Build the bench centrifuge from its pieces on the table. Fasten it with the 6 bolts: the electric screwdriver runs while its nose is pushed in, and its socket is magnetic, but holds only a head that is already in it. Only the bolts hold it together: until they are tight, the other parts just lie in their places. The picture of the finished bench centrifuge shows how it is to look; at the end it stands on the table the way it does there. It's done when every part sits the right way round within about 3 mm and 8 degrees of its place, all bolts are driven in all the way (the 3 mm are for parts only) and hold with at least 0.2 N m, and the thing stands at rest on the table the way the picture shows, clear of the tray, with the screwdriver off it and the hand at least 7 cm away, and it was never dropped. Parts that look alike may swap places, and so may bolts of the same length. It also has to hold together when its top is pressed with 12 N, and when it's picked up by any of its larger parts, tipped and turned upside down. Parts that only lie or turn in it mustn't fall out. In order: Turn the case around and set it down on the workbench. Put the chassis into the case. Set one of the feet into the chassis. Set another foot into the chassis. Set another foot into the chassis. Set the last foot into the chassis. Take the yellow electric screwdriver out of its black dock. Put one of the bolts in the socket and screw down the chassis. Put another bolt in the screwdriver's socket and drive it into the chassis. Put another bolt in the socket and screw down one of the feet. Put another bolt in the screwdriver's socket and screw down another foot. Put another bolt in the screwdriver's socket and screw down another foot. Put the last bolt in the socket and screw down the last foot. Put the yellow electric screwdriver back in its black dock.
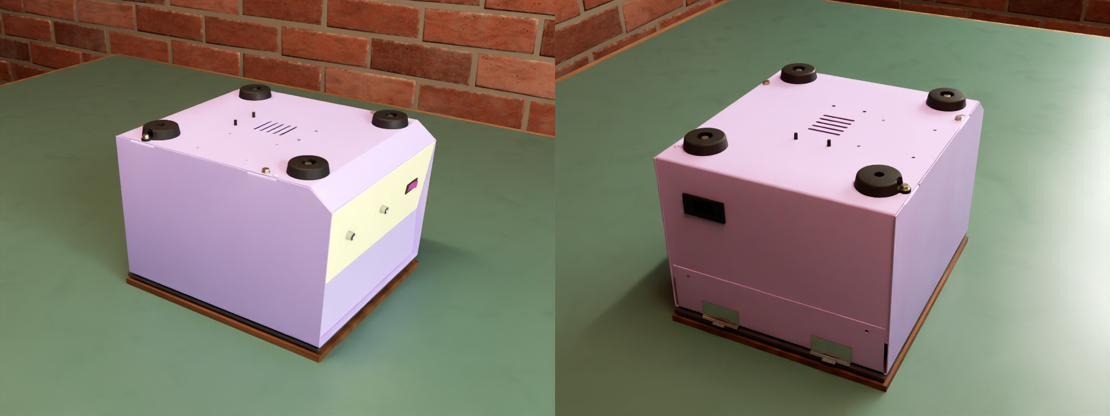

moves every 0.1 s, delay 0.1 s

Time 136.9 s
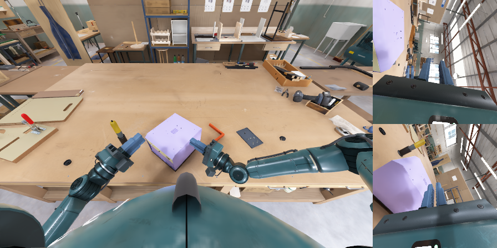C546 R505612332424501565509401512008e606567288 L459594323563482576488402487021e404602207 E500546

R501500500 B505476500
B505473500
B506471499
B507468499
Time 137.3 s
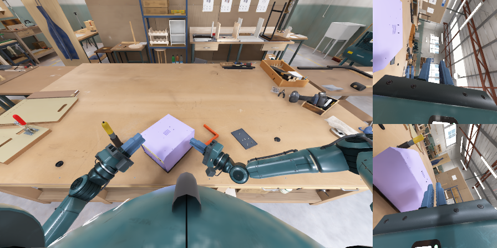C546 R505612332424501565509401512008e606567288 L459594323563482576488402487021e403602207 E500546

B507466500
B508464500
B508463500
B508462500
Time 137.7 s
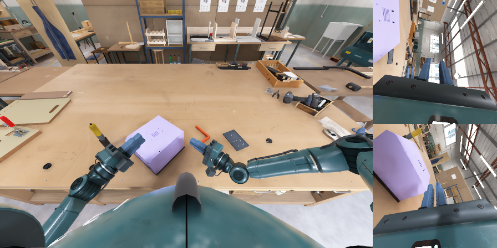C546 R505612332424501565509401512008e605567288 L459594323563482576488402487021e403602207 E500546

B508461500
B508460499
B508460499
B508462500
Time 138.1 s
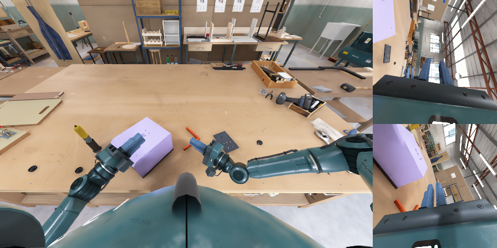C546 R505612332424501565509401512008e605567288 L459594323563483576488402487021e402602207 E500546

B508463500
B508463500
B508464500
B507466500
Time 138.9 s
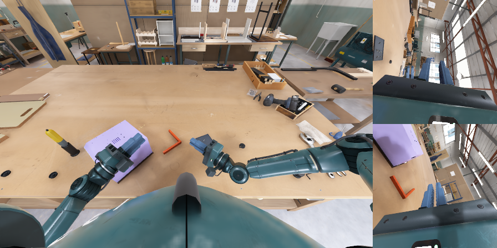C546 R505612332424501565509401512008e606567288 L459594322563483576488402487021e403602207 E500546

B504481499
B504484500
B503488500
B502492500
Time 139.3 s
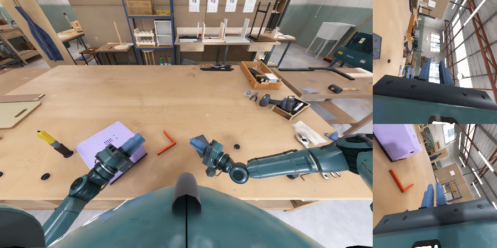C546 R505612332424501565509401512008e606567288 L459594322563483576488402487021e404602207 E500546

B501496500
hold
hold
hold
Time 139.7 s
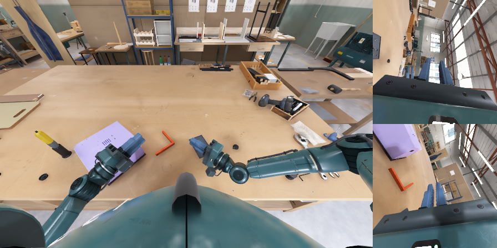C546 R505612332424501565509401512008e607567288 L459594323562483576488402487021e405602207 E500546

hold
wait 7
R500502500 L500502500
R500508500e500508500 L500508500e500508500
R500516500e500516500 L500516500e499517500
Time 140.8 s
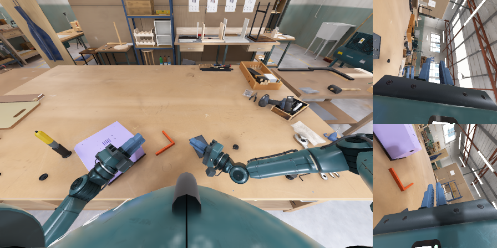C546 R505612332424501565509401512008e607567288 L459594323563483576488402487021e405602207 E500546

R500523500e501523500 L500522500e499524500
R500526500e501527500 L500527500e499527500
R500530500e501531500 L500530500e499531500
R500533500e501534501 L500532500e498535500
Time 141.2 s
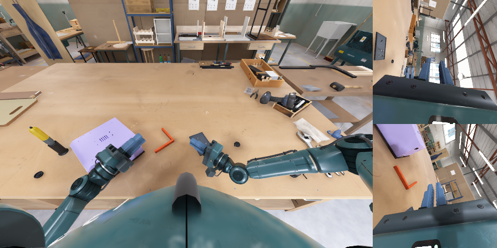C546 R505613332424501565509401512008e607567288 L459595322563483576488402487021e405602207 E500546

R500532500e501534502 L500532500e497538500
R500531500e502533503 L500532500e496540500
R500527500e503530504 L500527500e494540501
R500522500e504526504 L500522500e493537500
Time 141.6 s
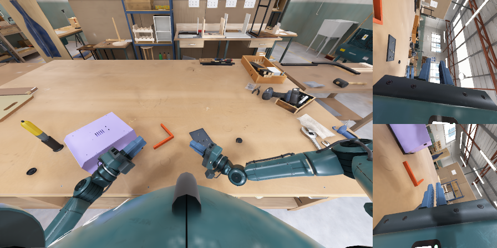C546 R505617332424501565509401512008e606571287 L459599323563482576488402487021e406603207 E500546

R500516500e504520505 L500516499e492531500
R501508500e504511505 L499508499e492522500
hold
hold
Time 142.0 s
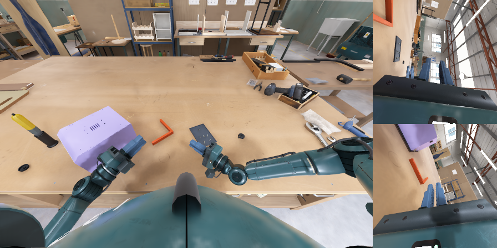C546 R505614332424501565509401512008e607568288 L459596323563482576488402487021e405602207 E500546

hold
hold
hold
hold
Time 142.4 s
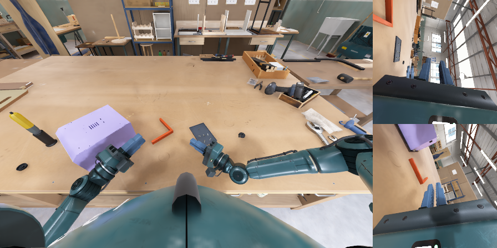C546 R505613332424501565509401512008e607567288 L459595323563483576488402487021e405602207 E500546

hold
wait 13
R501495499505499500500
R503489497512498499505
R505483496519498498500
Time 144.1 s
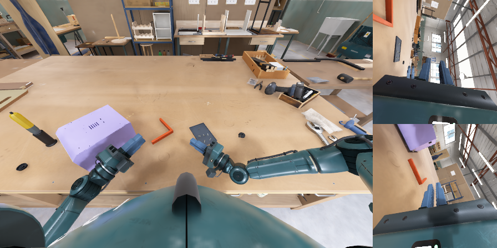C546 R505612332423498564508401507008e607568288 L459595322563483576488402487021e405602207 E500546

R507477495525497498506
R508474495529496499500e504495500
R509473493530496499503
R510474493529497498500
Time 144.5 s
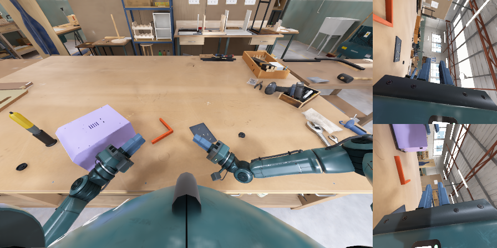C546 R508601330420477556507405470019e609566287 L459595323563482576488402487021e405602207 E500546

R512475493530497498503
R514476492530497498500e505490500
R515478492530498498503
R516479493530498498500
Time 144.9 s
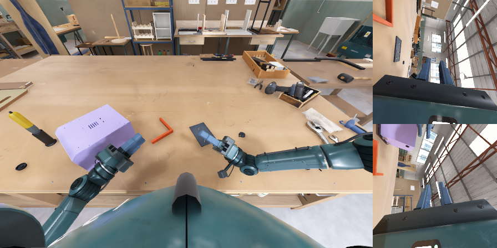C546 R514589326417459538506426433025e611562286 L459594322563483576488402487021e404601207 E500546

R517481493530498498504
R518482493530498498500e504489499
R519484492529498498503
R519486492529498498500
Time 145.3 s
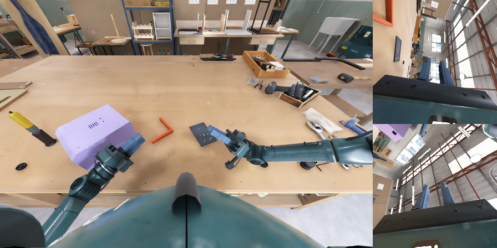C546 R521581323415449515507462408032e614558285 L459594322563482576488402487021e404602208 E500546

R521488492530498498503
R522489493530498498500
R523490494529497498503e504488499
R524492495529497498500
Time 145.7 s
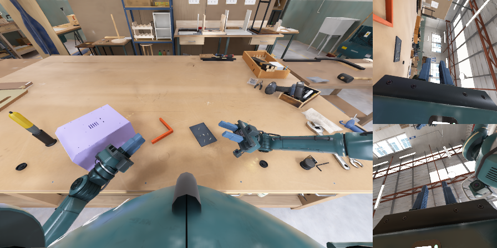C546 R530575319414451490509505401038e617554283 L459594322563482576488402487021e404602207 E500546

R524495495530497498504
R524498494529496497500
R525500494529496497503
R525502494529496497500e503489498
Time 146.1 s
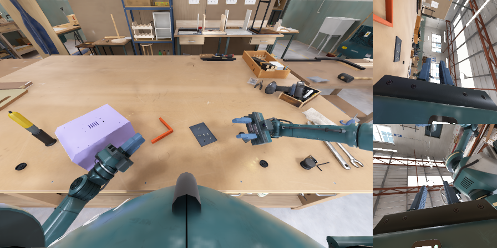C546 R541573316413464466515546413045e618549282 L459594322563483576488402487021e404601208 E500546

R525503494529495496503
R525505495529494496500
R526508496529494495504
R525511497529494495500
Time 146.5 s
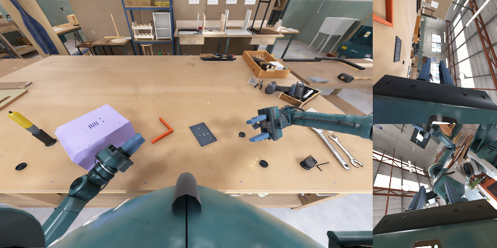C546 R552575313415487449523578442052e620545281 L459594322563483576488402487021e404602208 E500546

R525512498528493494500
R525515499528492493500
R524517499528492492505e504489495
R523519499527491492500
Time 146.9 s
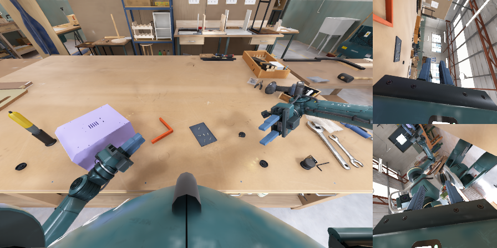C546 R563582312421519442535592482056e622542278 L459594322563483576488402487021e404602208 E500546

R523520499526491491500
R522523500526490490500
R521525500526490489500
R520527501525490488500
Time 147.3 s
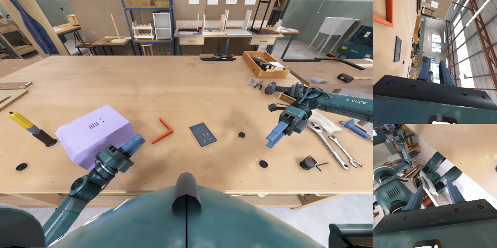C546 R572592312434551445547585523057e625539274 L459595323563482576488402487021e405602207 E500546

R520527502524490486504
R518528503524489485500
R515528504523489485497
R513529503522489483500
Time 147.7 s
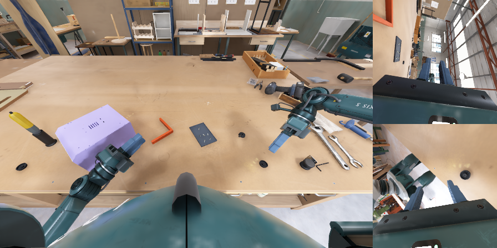C546 R581604313454580460555560558061e628538268 L459595323563482576488402487021e404602207 E500546

R513530503521489482500
R512530504520489481500
R512531504519489480500e501499496
R510526503517491482500
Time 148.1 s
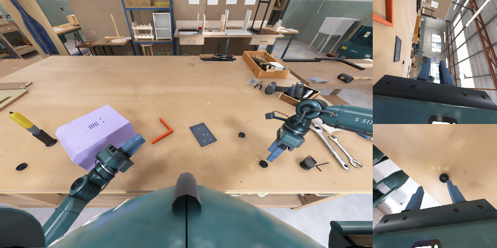C546 R586617314483597482555524580058e630539263 L459595323563482576488402487021e404602207 E500546

R507519503514493486500
R504512502508496491500
hold
hold
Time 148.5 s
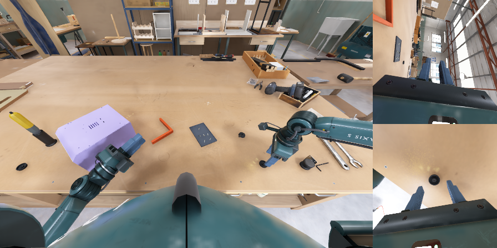C546 R589625316501600498549501587058e630539263 L459595323563483576488402487021e405602207 E500546

R500500500500500500500
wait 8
R500501500500500500495
R500510499
R499522499501500500495
R499524499e498511505
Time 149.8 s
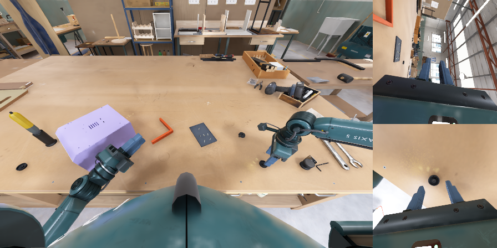C546 R589626316502600498549501587053e630539264 L459595323563482576488402487021e405602207 E500546

R499519499
R499512499
R499510500
hold
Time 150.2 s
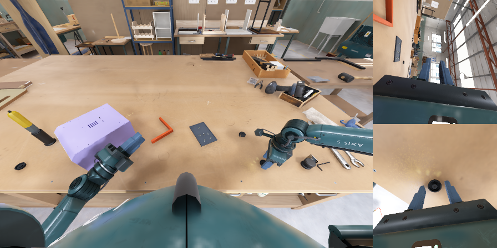C546 R588633315502600499549500587049e629541266 L459593322563483576488402487021e403601208 E500546

R500503500500500500503
R500500500500500500495
R500500500500500500495
R500500501500500500495
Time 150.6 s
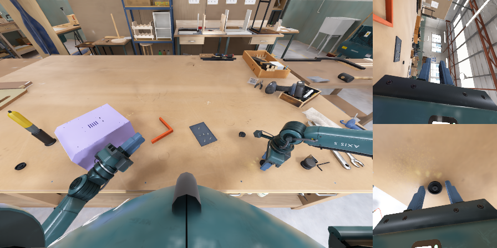C546 R588635315502600499549500587047e628542266 L459593322563483576488402487021e404601208 E500546

R500500501500500500495
R500500500
R500500499500500500495
hold
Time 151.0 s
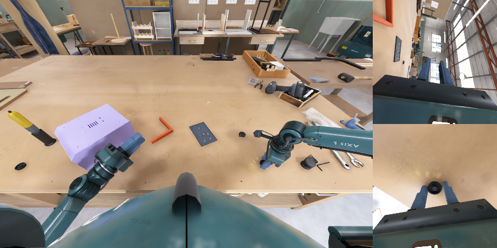C546 R588635315502600499549500587039e628542267 L459593322563483576488402487021e404601208 E500546

R500500500500500500495
hold
hold
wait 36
R497496500500499502500 L501498500500501500503
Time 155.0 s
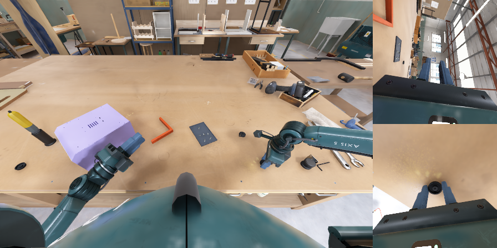C546 R588635315502600499549500587034e628542266 L459593322563483576488402487021e404601208 E500546

R491487501500496505500 L501493500500503501500
R484477503501494509500 L502487500499506501504
R475468505501492514500 L503481499499509502500
R468463507501490517500 L504477499499511502504
